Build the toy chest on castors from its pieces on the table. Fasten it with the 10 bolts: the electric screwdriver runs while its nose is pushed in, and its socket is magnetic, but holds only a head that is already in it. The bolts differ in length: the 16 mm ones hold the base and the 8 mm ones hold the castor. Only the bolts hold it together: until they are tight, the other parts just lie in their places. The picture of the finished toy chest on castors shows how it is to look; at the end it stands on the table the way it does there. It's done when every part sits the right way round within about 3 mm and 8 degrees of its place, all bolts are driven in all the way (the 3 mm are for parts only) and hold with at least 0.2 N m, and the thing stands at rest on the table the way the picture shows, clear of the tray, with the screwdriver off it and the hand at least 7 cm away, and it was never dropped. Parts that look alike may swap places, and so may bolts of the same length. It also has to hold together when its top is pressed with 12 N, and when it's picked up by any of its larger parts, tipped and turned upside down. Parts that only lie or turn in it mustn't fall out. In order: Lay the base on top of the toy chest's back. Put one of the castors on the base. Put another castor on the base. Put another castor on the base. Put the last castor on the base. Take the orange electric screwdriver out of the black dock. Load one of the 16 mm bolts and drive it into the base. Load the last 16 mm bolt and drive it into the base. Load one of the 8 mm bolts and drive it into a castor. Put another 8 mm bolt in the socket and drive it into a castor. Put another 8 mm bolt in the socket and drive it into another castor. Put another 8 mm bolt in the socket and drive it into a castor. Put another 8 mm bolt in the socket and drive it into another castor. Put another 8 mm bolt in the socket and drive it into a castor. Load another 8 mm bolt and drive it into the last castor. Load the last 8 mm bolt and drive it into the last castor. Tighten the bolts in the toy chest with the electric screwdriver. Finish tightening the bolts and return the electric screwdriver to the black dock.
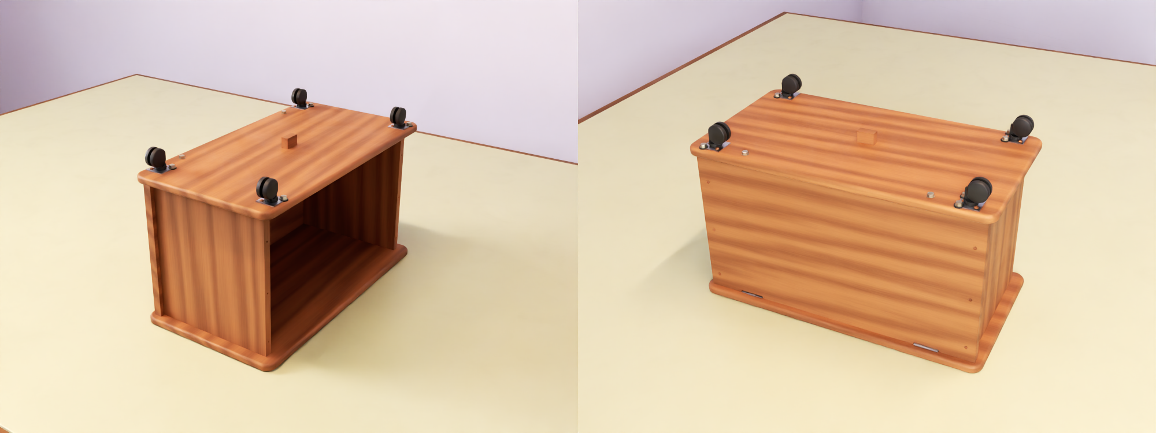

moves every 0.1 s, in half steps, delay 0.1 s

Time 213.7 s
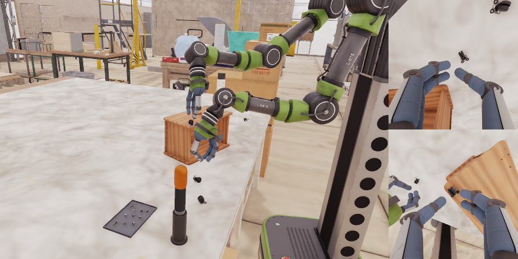C522 R504589519490599506473492596025t500478645i512521646m488521647e584534568 L515623485500600504414502449015t500516643i512483645m488483645e617569489

L504534503
L504520503
hold
hold
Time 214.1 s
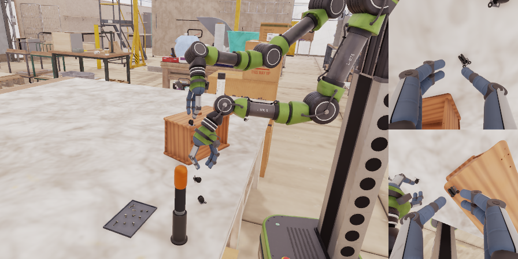C522 R504589519490599506473492596025t500478645i512521646m488521647e584534568 L515629485501600500410501456029t500524646i512477647m488477647e617570489

hold
hold
hold
L502498500
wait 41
L500506500
L498516498
